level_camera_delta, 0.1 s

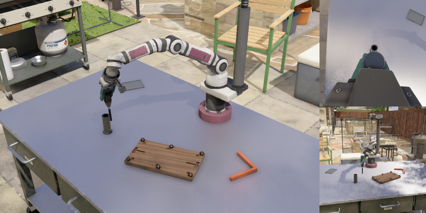R -266 878 1530, -27 87 41, 80 -4 60, 34. Camera 1114, -2 52 85, 100 3 0

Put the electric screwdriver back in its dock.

R482493540499510502466
